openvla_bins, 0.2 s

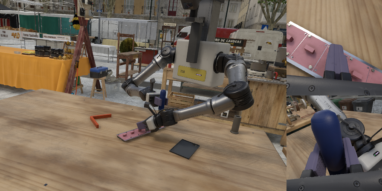R 106 35 1095, 50 26 -83, -86 5 -50, 31. L -17 160 1074, -83 29 48, 44 -22 87, 0. Base. Camera 501, 9 -96 -28

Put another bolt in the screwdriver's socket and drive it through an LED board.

128 129 128 128 128 128 0 128 128 128 128 128 128 0 128 128 128
